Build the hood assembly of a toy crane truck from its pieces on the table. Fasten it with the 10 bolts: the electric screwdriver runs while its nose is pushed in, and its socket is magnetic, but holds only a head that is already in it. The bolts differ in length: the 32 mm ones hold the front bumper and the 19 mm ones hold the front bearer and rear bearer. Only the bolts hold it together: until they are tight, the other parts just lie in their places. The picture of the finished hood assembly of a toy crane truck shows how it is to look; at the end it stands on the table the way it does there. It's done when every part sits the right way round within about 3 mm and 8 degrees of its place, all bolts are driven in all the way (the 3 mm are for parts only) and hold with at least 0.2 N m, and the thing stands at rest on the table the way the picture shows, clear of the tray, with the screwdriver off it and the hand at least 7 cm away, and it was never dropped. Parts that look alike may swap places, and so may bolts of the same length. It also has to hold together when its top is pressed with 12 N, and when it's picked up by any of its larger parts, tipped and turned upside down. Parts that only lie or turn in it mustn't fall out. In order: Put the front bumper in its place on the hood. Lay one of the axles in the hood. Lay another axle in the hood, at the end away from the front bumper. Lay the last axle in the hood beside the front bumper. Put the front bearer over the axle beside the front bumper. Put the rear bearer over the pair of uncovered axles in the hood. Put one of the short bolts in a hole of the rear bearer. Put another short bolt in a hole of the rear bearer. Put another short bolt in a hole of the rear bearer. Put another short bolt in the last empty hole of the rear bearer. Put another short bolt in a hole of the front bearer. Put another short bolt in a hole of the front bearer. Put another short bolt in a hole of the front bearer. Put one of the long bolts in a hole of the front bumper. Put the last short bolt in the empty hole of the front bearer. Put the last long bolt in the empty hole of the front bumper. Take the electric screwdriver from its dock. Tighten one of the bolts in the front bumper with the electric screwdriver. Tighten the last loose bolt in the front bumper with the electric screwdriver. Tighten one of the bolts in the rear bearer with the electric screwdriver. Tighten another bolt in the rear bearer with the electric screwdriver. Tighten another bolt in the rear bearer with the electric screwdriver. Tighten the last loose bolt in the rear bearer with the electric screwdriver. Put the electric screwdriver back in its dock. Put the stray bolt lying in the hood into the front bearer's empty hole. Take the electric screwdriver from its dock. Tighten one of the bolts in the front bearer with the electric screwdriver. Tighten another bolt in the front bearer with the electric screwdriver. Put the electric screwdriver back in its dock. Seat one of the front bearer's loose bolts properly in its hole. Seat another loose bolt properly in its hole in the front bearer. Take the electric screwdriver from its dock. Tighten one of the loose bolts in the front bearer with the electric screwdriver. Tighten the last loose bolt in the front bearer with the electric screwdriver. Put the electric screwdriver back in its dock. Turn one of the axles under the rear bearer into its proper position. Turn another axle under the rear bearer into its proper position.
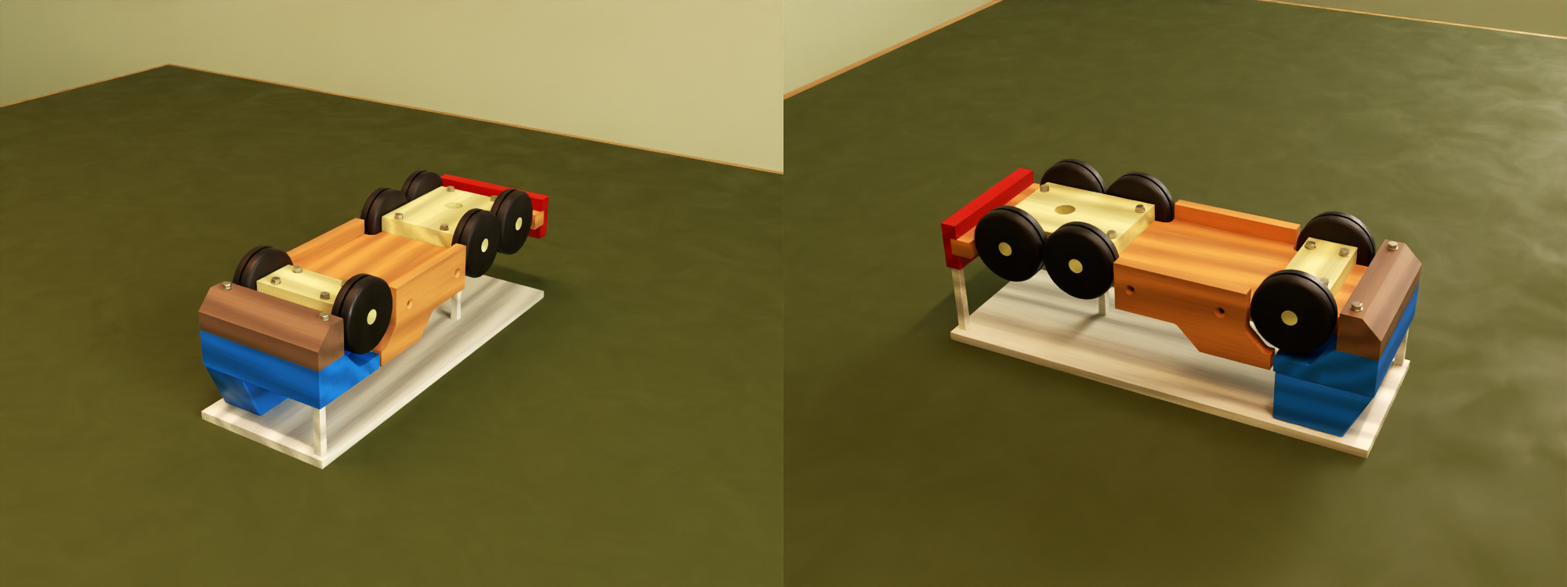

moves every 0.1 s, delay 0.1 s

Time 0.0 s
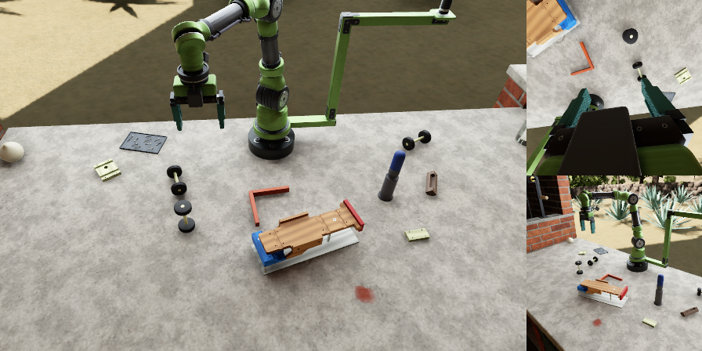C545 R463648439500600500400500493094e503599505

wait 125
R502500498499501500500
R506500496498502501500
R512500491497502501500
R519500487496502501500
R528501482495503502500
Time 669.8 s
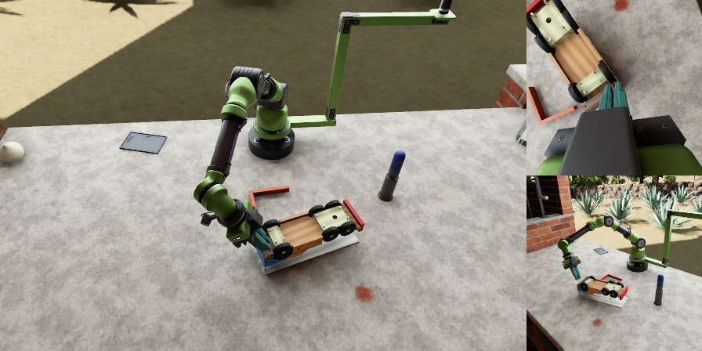C545 R505701385554584498493503400006e492628458

R500503501
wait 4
Re491502501
hold
hold
R500501501
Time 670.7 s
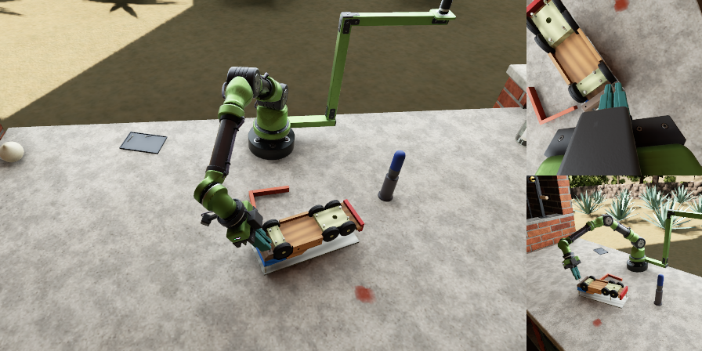C545 R505701385554584498493503400006e490628458

R500500501
R500499500
R500498500
hold
hold
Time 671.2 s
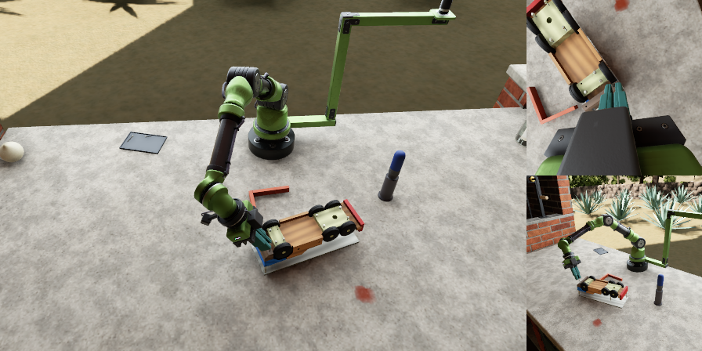C545 R505701385553585499493503400006e490628459

hold
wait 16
R500499500498501500500
R499498501497502500500
R499498501497503500500
hold
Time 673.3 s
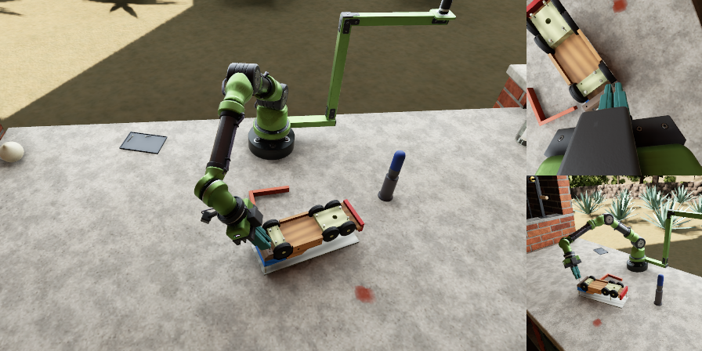C545 R504700386553585495491500400006e490626460

R500499500
hold
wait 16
R500502500
R500503500
R500504500
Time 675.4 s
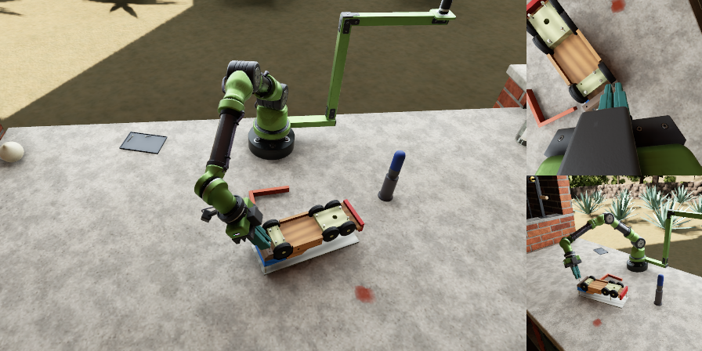C545 R504700386553585494490499401006e490625461

R500503500
R500503500
R500503500
hold
hold
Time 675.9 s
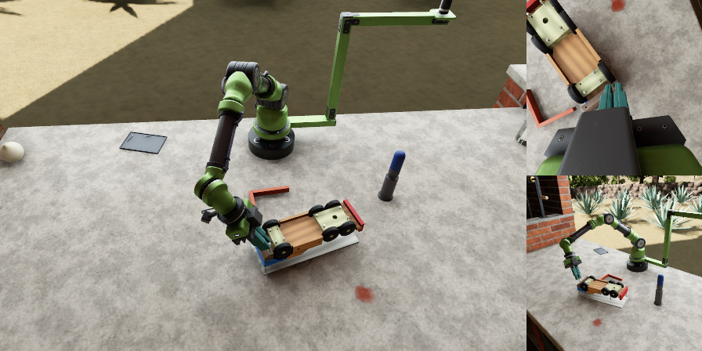C545 R504701386554584494490499401006e489626461

R500502500
hold
hold
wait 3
Re492501502
hold
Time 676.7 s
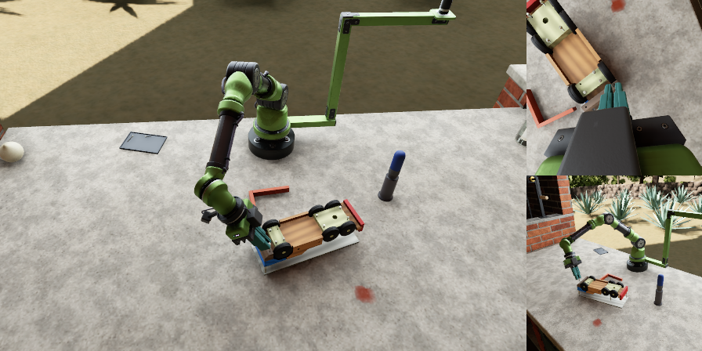C545 R504701386553584494490499401006e489626461

hold
R500501500
R500499500
R500498500
hold
R500498500
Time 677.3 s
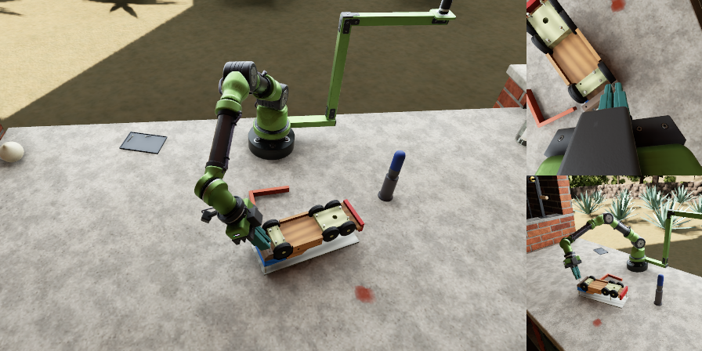C545 R504701386553585494490499401006e488626461

hold
hold
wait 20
R500496500
R499492500
R494491504504502502500
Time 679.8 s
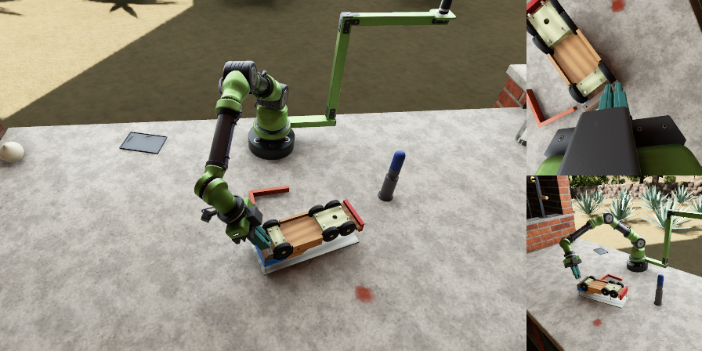C545 R504699386553585494490499401006e488625462

R487492510508504505500
R477495518511505508500
R467499525513506510500
R460502531513506510500
R457503534512506510500
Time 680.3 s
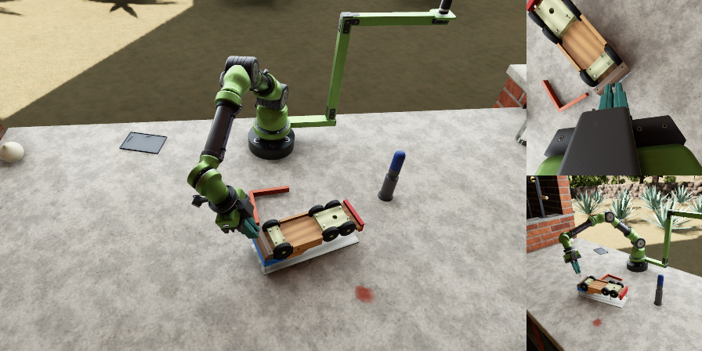C545 R495696393544590503481512403006e489623463

R456502535512506510500
R456502535511506510500
R458503536510506509500
R459503537510506509500
R460503538510505510500
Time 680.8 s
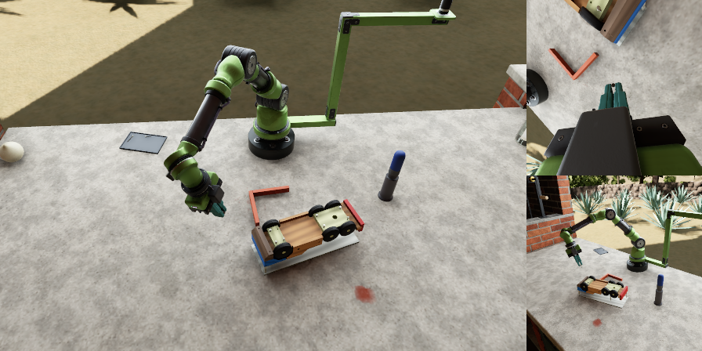C545 R470698414527594519465528410006e486619469

R460502538509505510500
R460503538509506510500
R461503539508506510500
R462503540508505510500
R463504541508505510500
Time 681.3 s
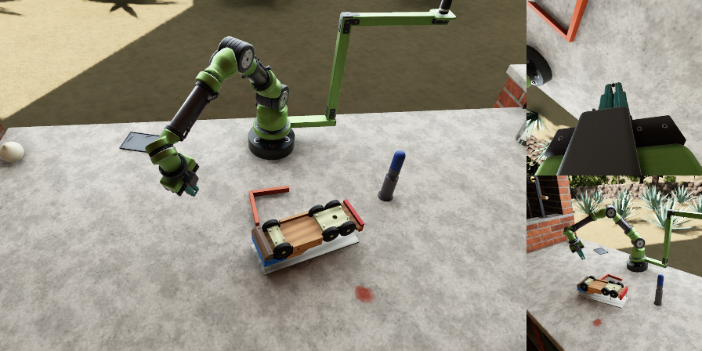C545 R448699434513594532451534420006e484616474

R465504541508505510500
R465503542507505510500
R465504542507505511500
R466505543508505511500
R467505543507505511500
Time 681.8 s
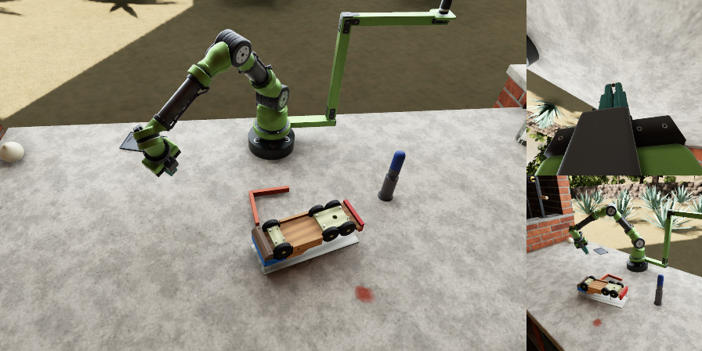C545 R429702457499590544437534430006e482615477

R468505544507505511500
R469505544507505512500
R470506545507505512500
R471508545506504512500
R471509545506504513500
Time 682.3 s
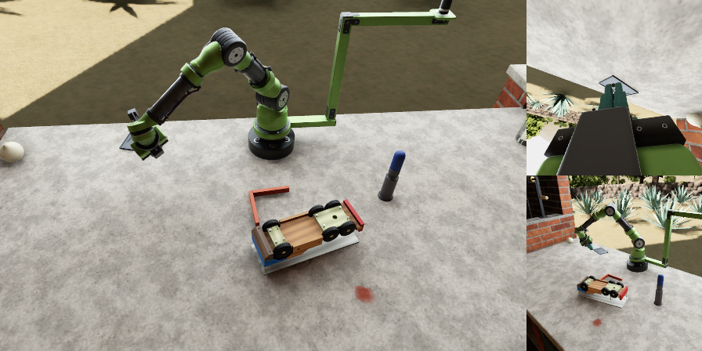C545 R412705481486581556424528441006e478616479

R472510545506505514500
R473513545507505514500
R474516545507505515500
R476519542506504516500
R481522534506503515500
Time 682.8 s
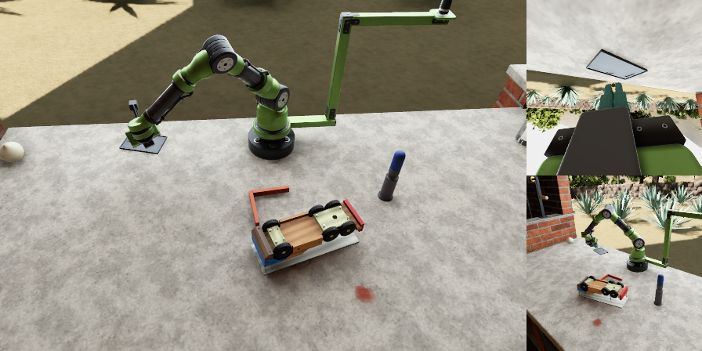C545 R399711503473570566415515450006e473620476

R486525525505503514500
R492524514503502510500
R497521505502501505500
R499516501
R499511500
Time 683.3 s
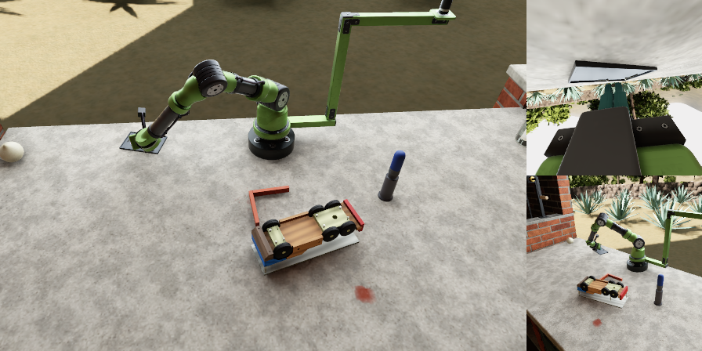C545 R393724515463558573411501455006e466634467

R500506499
R500502499
hold
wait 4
R500501500
hold
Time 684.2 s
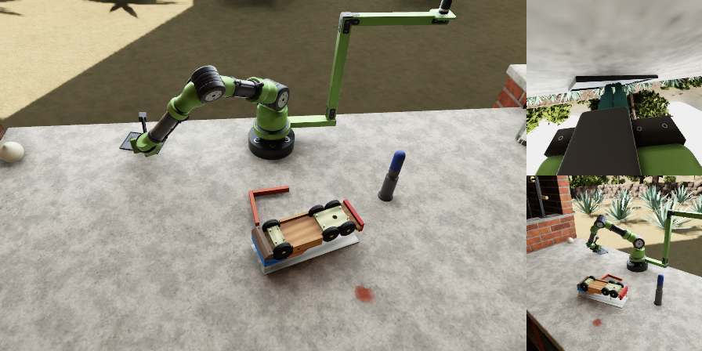C545 R392726515463558573411501455006e466635467

R500502500
R500502500
R500502500
R500502500
hold
R500500500
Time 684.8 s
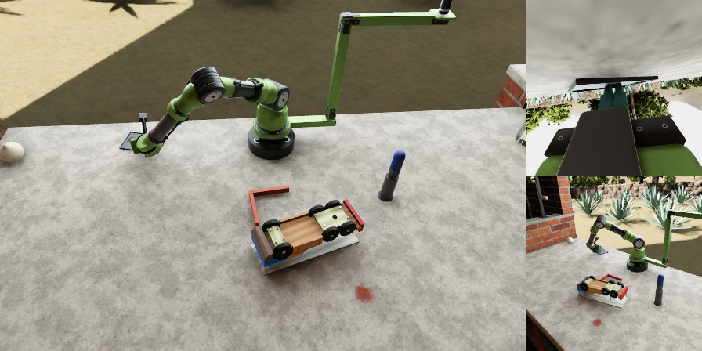C545 R392726515463558573411501455006e466636467

hold
hold
hold
hold
hold
hold
R500500500500500500514
R500500500500500500506
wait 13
R500499500
R500495500
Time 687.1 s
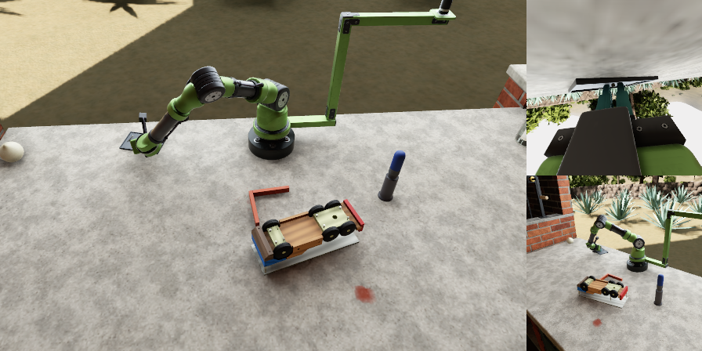C545 R392726515463558573411501455012e466636467

R501492499
R504490493
R507490486
R510493479499501500500
R512497476
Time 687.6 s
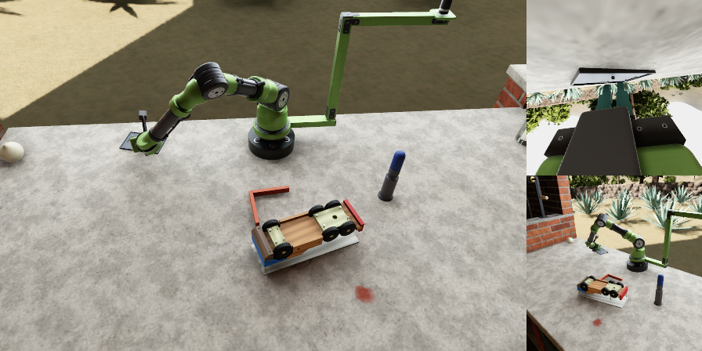C545 R394722512463558573411501455012e468632467

R510500481
R506500489
R502500495
hold
hold
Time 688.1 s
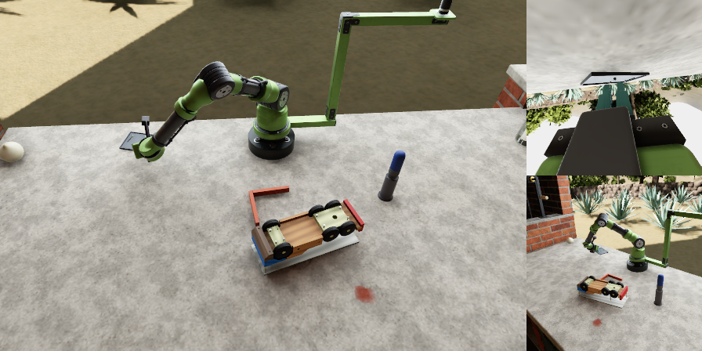C545 R398722504464559573410500455012e472631465

hold
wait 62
R499501504500501500500
R496501508
R493502514500503500500
R491503518500504500500
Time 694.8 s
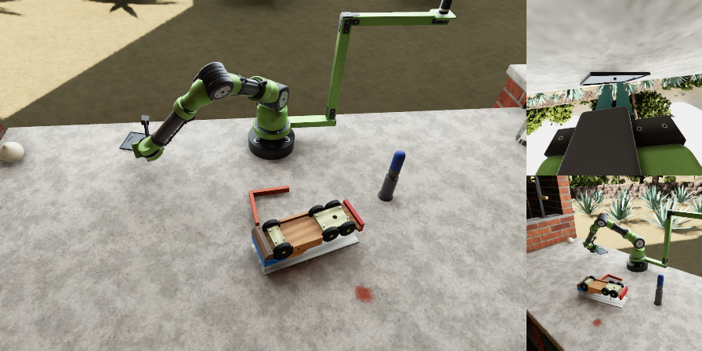C545 R397722505465559573410500456012e471632465

R490505521500504500500
R491505519500503500500
R494507512500502500500
R497508505
R499507500
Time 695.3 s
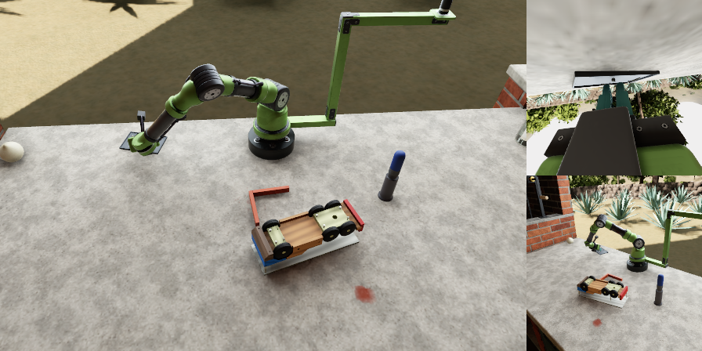C545 R393725515470559575407500462012e464636468

R500504500
hold
hold
R500501500500500500488
hold
hold
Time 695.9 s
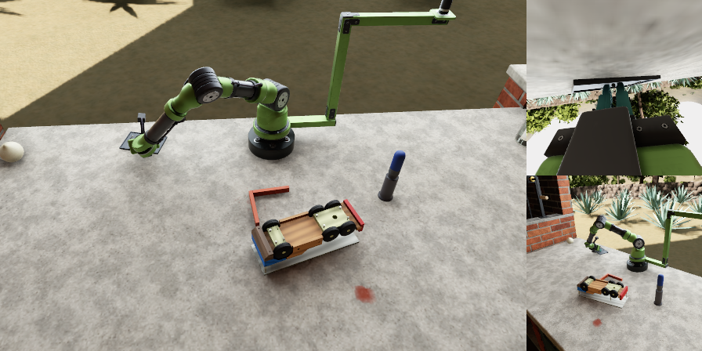C545 R393726515469558575407500462012e464636468

R501501500
hold
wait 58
R500500500
R500496500
R500491499
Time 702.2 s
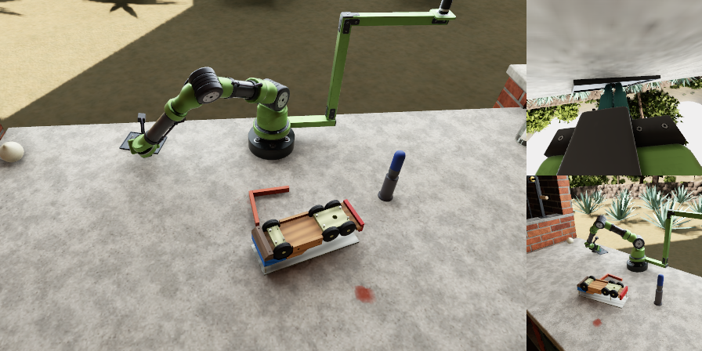C545 R393726515469558575407500462006e464637467

R502483497498500498500
R504476493496500495500
R509472483493499492500
R514472472491498490500
R520475463491498490500
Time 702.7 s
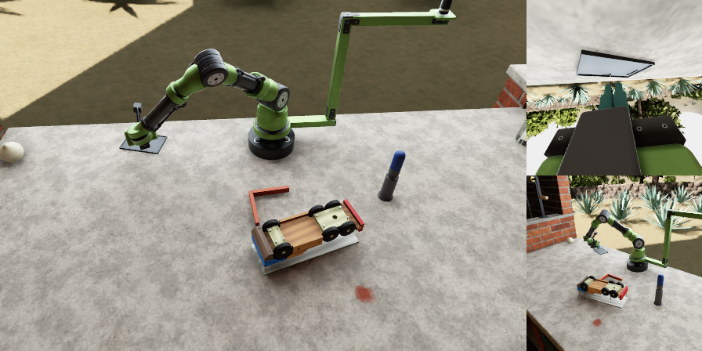C545 R396714507475568568408506460006e470624475

R524479458491498490500
R526483456490497489500
R527486456490497489500
R528489455491498490500
R529491455491498491500
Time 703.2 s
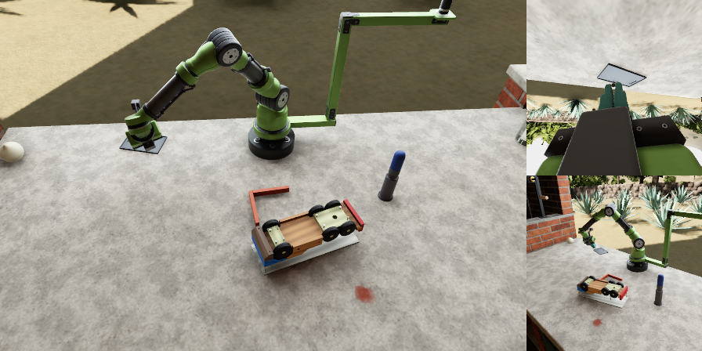C545 R410705484486583554413515454006e478615480

R530492455491498492500
R531492455491498492500
R532493456491497491500
R532495457491497491500
R532495458491497492500
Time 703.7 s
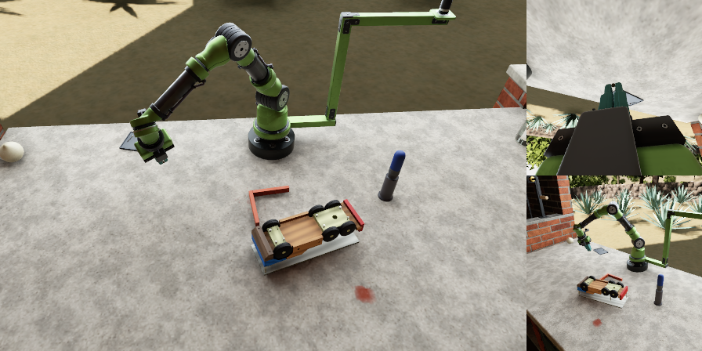C545 R427701460497592539418520447006e483612480

R533495459490497493500
R535496459490498493500
R536497459491498492500
R537496459491497492500
R537496460490497493500
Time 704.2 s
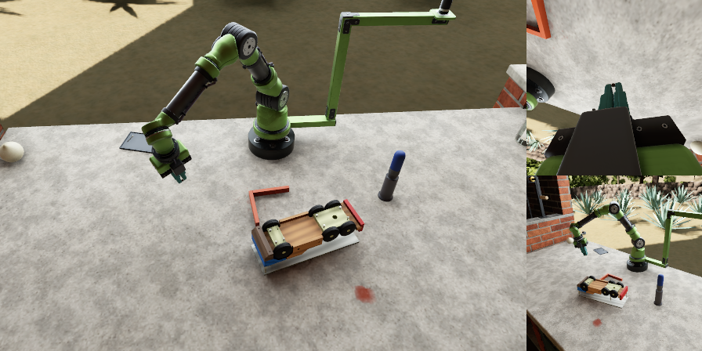C545 R444699440507597525423521440006e486611480

R538496461490497493500
R539497461490497493500
R539497461490497493500
R540496462490497493500
R540496464490497494500
